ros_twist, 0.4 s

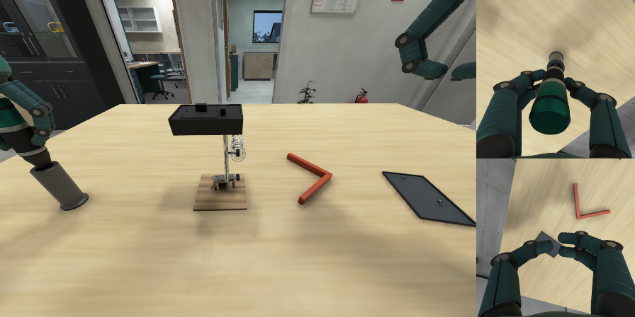R 416 -256 253, -2 -2 -100, 87 50 -2, 6, tips 0 -12 129, 12 11 131, -12 11 131. L 436 370 160, -1 -3 -100, -51 86 -2, 24, tips 0 20 144, 12 -22 146, -12 -21 146. Base. Head 0 35. Camera 196 0 286, 82 0 -58, 0 -100 0

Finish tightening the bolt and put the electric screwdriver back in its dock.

right_twist: {linear: {x: 0.000, y: 0.000, z: 0.000}, angular: {x: 0.00, y: 0.00, z: 0.00}}
right_gripper: {position: 0.007}
right_thumb: {thumb_x: 0.000, thumb_y: 0.000, thumb_z: 0.000}
right_index: {index_x: 0.000, index_y: 0.000, index_z: 0.000}
right_middle: {middle_x: 0.000, middle_y: 0.000, middle_z: 0.000}
left_twist: {linear: {x: -0.002, y: -0.002, z: -0.021}, angular: {x: 0.00, y: 0.00, z: 0.00}}
left_gripper: {position: 0.010}
left_thumb: {thumb_x: 0.000, thumb_y: 0.000, thumb_z: 0.000}
left_index: {index_x: 0.000, index_y: 0.000, index_z: 0.000}
left_middle: {middle_x: 0.000, middle_y: 0.000, middle_z: 0.000}
cmd_vel: {linear: {x: 0.000, y: 0.000}, angular: {z: 0.000}}
head: {pan: 0.00, tilt: 0.00}
